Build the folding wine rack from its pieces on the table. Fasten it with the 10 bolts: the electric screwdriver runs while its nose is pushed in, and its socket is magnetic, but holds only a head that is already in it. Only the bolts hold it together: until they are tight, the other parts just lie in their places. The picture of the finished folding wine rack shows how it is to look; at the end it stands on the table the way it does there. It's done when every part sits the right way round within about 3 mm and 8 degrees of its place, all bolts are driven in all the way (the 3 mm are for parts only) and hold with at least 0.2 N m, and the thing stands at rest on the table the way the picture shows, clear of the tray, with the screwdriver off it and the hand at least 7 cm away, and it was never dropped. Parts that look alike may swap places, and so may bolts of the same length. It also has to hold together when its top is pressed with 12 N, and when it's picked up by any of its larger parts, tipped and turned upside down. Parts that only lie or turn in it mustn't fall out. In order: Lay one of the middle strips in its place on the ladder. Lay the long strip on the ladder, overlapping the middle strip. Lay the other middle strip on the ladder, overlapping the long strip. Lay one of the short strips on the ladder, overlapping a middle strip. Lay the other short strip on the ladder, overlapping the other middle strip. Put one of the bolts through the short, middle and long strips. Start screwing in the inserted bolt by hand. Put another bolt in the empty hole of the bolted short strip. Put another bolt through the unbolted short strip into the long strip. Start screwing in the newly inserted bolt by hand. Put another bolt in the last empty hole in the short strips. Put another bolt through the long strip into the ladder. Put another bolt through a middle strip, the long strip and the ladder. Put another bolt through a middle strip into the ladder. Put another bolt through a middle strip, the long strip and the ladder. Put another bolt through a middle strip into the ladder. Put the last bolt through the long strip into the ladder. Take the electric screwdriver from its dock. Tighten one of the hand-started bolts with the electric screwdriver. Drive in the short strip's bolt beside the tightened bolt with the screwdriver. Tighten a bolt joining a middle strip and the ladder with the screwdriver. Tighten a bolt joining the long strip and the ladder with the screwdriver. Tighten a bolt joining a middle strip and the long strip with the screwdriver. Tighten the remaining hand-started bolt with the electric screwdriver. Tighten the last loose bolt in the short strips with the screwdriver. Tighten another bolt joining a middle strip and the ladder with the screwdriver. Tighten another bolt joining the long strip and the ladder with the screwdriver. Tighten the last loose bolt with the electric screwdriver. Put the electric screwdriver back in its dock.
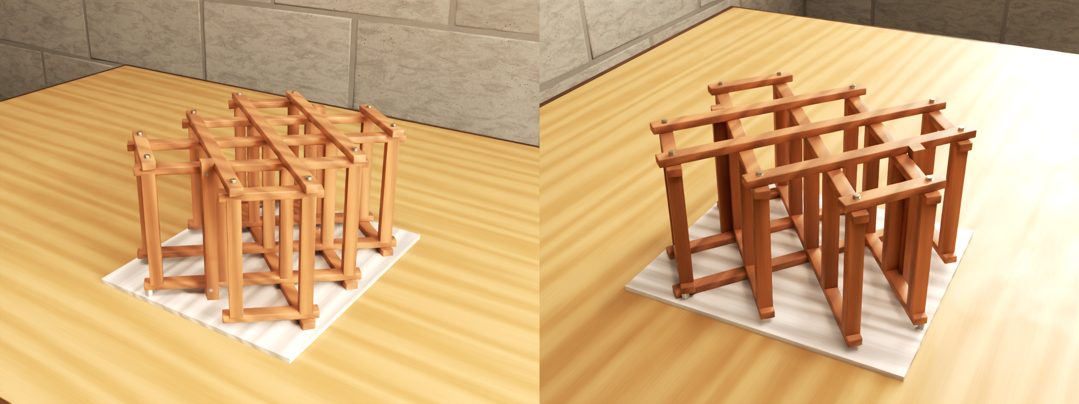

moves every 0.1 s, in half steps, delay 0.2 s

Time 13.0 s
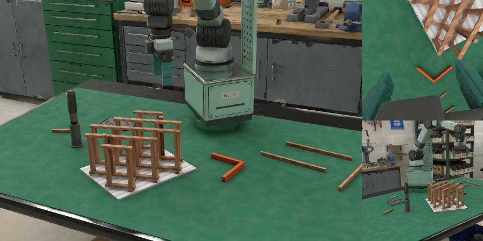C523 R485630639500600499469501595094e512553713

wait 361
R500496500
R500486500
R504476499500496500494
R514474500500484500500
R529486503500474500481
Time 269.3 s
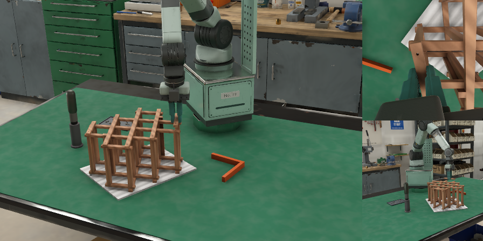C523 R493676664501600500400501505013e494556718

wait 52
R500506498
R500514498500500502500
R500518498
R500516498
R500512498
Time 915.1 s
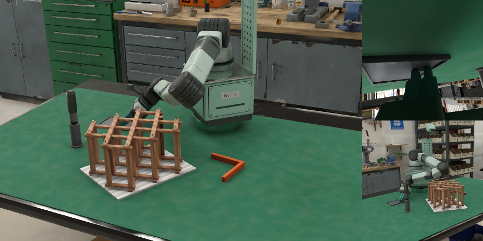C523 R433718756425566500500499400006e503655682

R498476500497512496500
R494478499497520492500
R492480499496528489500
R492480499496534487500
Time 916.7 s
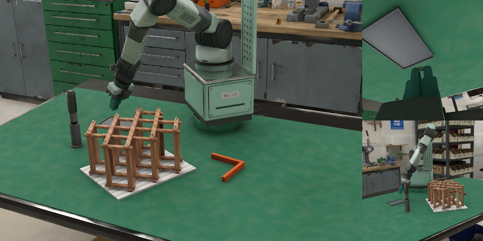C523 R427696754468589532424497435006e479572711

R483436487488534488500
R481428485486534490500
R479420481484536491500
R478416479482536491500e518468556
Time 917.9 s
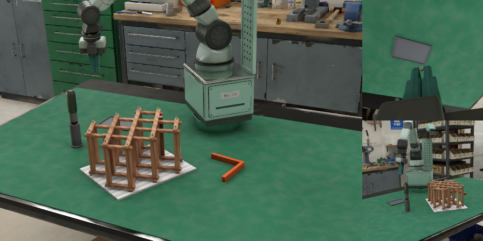C523 R416653739500599513400500502006e482550748

R510486429487536504500
R513492425485536507500
R515498424487534508500
R517502420487536508500
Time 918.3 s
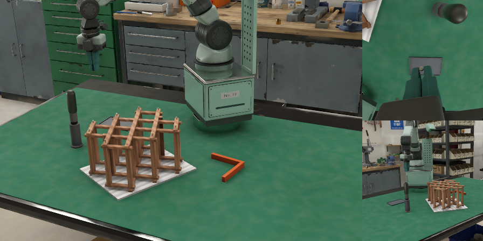C523 R418648723499600502405498531006e486549745

R519504420488536510500
R519504424488534510500
R519502422487534508500
R517502422487534508500
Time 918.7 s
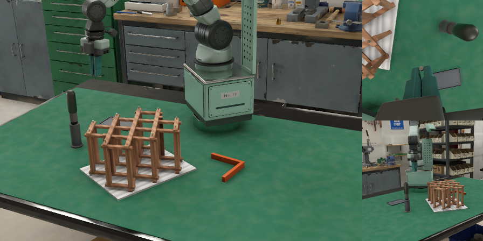C523 R422649706492599494416496554006e490548740

R517502422485536509500
R517502422485536509500
R517500422487536508500
R517500422488534510500
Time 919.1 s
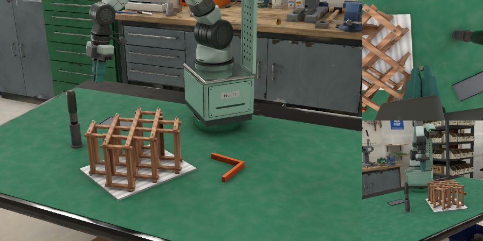C523 R426649690484598487433499574006e494548734

R519502422488534510500
R519504424487536508500
R519504422487536508500
R521506421488536510500
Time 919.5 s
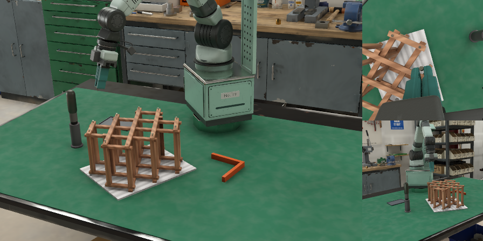C523 R430649676475595484451502587006e498549728

R527510418490536512500
R532514415490536512500
R538520412490536512500
R544526413492534512500
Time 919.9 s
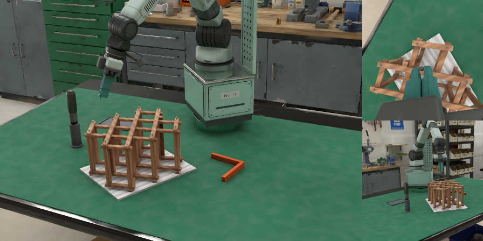C523 R436651656463592485478508597006e509555712

R552532414494534513500e581564415
R557536417496532513500
R558542425498530514500
R559548429498530514500
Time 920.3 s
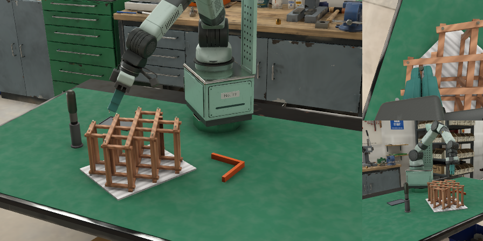C523 R446657639452587491501511599006e524567695

R547550445498528513500
R534550462500526510500
R517544479499518508500
R505532493
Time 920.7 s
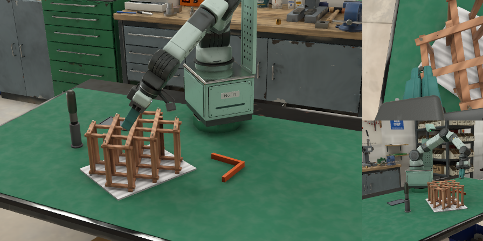C523 R455666628445583500519513597006e534581686

R500518500
R500506500500500500500
hold
hold
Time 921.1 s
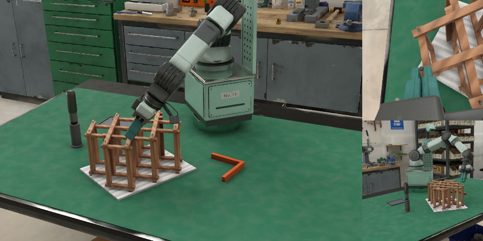C523 R457672626442582503524514596006e537589681

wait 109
R500504502
R502512502502502502500
R502518502503504504500
R500520500
